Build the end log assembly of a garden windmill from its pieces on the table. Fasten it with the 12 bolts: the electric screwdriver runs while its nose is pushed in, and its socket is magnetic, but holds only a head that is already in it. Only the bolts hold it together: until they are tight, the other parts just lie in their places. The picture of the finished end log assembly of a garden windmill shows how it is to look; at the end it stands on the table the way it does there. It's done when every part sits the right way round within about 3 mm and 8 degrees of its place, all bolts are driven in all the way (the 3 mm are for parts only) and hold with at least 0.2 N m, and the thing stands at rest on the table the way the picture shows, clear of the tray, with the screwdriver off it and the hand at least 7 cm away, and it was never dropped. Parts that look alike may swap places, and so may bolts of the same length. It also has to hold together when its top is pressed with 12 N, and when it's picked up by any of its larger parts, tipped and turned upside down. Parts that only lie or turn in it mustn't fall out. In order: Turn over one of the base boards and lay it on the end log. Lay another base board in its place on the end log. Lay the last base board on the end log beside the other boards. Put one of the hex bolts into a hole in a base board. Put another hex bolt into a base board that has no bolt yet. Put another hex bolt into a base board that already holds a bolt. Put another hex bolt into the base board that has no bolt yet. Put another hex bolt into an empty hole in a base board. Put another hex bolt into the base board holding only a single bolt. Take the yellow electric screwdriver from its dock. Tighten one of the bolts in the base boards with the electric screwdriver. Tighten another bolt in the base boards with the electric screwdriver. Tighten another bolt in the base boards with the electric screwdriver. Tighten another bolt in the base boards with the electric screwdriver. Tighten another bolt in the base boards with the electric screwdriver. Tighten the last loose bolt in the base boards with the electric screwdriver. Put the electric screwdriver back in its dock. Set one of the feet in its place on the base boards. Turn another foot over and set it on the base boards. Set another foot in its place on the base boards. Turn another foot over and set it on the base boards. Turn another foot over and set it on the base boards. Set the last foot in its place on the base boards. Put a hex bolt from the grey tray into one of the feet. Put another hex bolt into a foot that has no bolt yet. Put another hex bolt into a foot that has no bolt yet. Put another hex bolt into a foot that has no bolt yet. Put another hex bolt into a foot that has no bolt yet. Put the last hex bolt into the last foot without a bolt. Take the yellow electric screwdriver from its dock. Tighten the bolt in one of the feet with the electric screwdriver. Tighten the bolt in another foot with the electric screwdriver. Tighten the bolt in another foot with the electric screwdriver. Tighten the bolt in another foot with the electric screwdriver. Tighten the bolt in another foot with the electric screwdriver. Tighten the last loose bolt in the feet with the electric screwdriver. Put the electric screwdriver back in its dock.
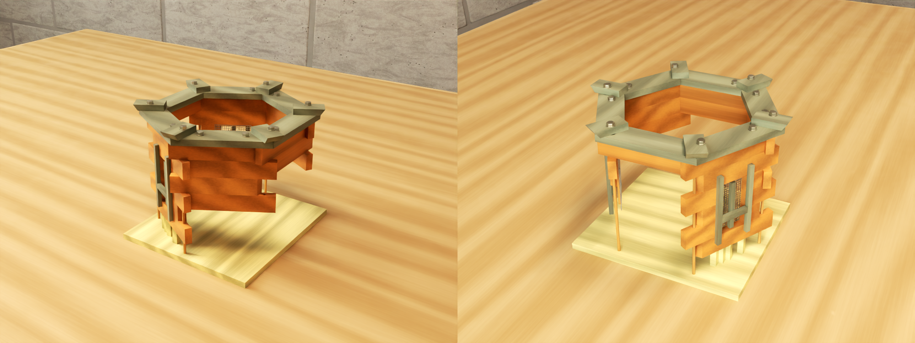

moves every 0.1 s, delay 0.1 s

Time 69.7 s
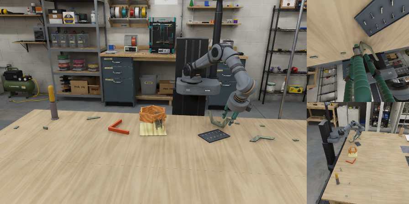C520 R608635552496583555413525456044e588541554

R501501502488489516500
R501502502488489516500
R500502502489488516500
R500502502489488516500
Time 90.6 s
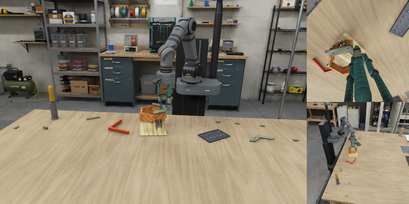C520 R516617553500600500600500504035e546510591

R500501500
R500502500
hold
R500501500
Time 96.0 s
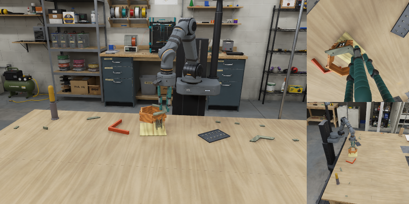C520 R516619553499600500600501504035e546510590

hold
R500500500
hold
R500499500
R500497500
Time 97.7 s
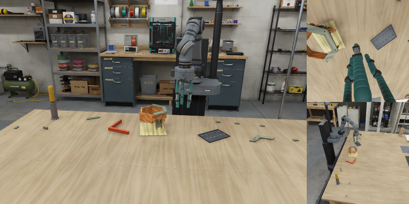C520 R541609538499600500583501555049e559510588

R547518481499472499500
R548518482499472499500
R548517485499473500500
R548517487499473500500
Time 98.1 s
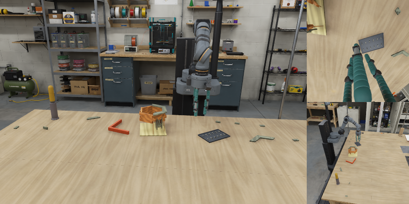C520 R561616529500600500553500585049e567513579

R548517489499473499500
R547517491499473499500
R547518493499473499500
R548518494499473499500
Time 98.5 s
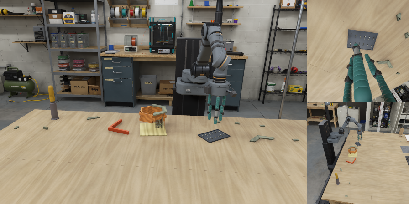C520 R582624524499600500515500599049e578517572

R549518496500473499500
R550518499500473500500
R549518502499473500500
R548516504499474499500
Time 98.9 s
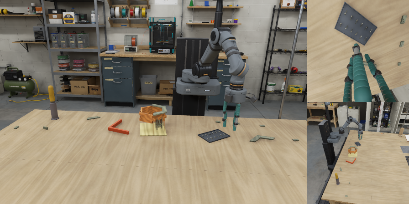C520 R604632522499600500473499596049e591523567

R542514504500477499500
R535511503500480499500
R527509503499484499500
R519506503499489499500
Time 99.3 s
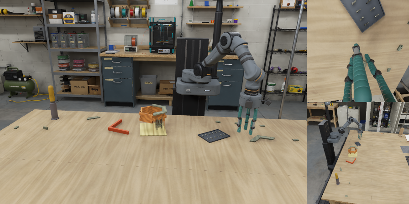C520 R622638523499600500441499581049e603528565

R511504502500494499500
hold
R501500500
hold
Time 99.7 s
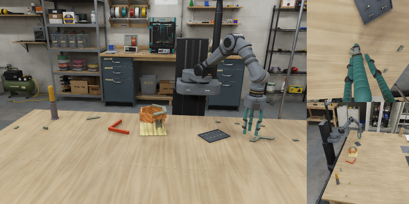C520 R628640524500600500432500574049e606530565

hold
hold
hold
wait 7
R502502500
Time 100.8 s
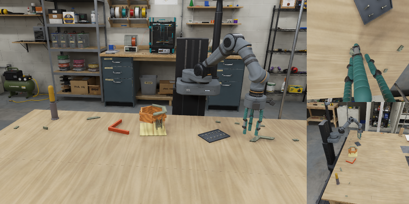C520 R628640524500600500433501574049e606530565

R508506499
R513509499
R516511499
R514512499
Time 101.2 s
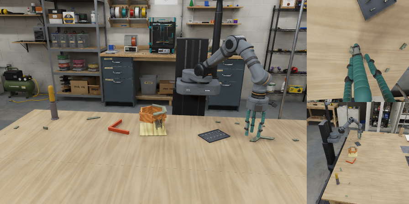C520 R632643524500600500433500574049e608532564

R509513500
R504511501
R501505500
R500501500
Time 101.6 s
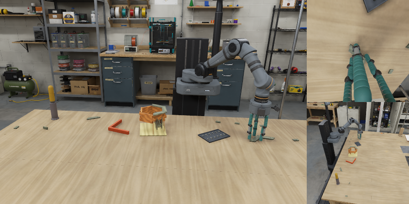C520 R635648524500600500433500574049e612536563

hold
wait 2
R499502500
R499503500
R500503499
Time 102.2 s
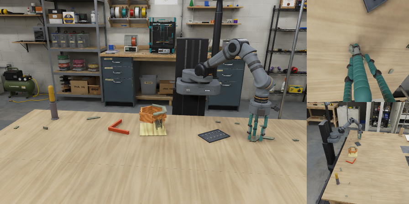C520 R635648524500600500433500574049e612536562

R500502499
R500502500
R500503500
R500500500
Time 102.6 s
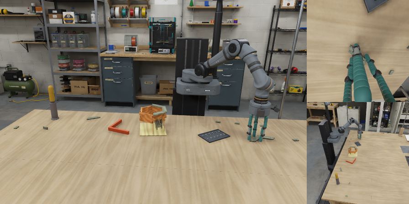C520 R635649524500600500433501574049e612537562

hold
hold
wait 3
R500500500500501500482
hold
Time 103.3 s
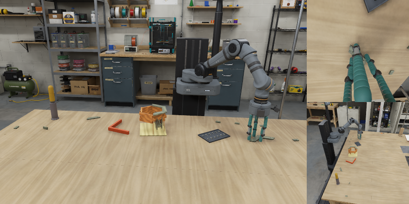C520 R635649524500600500433500574049e612536562

hold
hold
hold
hold
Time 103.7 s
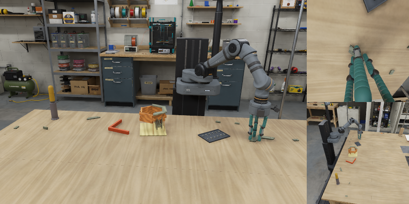C520 R635649524500600500433500575035e612536562

R500500500500500500494
hold
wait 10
R499495499500499500500
R498485499
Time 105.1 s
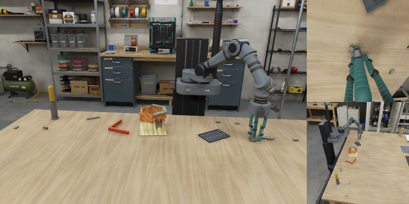C520 R635649524500600500433500575035e612536562

R490477495500496500500
R476475490500490500500
R464479485500485500500
R456483483501483500500
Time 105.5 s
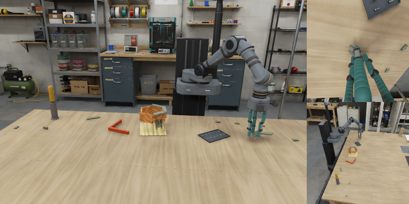C520 R630640521500600499428501569035e607532564

R454485484501483500500
R455486486500483500500
R455485488500483500500
R455484490500483500500
